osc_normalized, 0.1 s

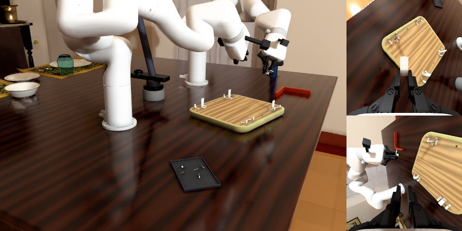R 423 -76 250, 0 82 -57, 0 -57 -82, 14. L 464 163 155, 1 -65 -76, -81 -45 38, 14. Camera 766 -1201 454, -45 82 -35, 88 48 0

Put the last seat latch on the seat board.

[-0.001, 0.033, -0.024, 0.000, 0.000, 0.000, 0.69, -0.038, -0.141, 0.035, -0.080, -0.135, -0.123, 1.00]
